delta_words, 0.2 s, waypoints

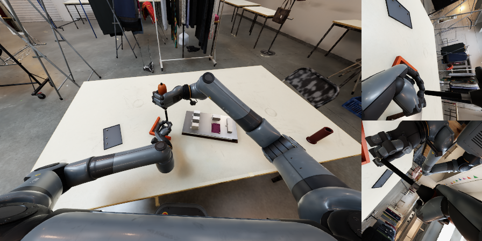R -124 342 426, -88 5 47, -47 3 -88, 0, tips 38 58 105, 24 37 70, 6 36 69, -13 33 63. L -68 492 400, 40 -15 90, 71 -58 -41, 0, tips 17 -39 107, 24 -50 109, 6 -45 65, -13 -42 58. Base. Camera 600, 0 77 64, 100 0 0

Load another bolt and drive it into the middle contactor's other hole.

R right 0 tipaway 0t499502499i499509486m502509489r501511491 L up 1 away 1 tipaway 0t501496498i500504497m500500500r500500501 B500500500
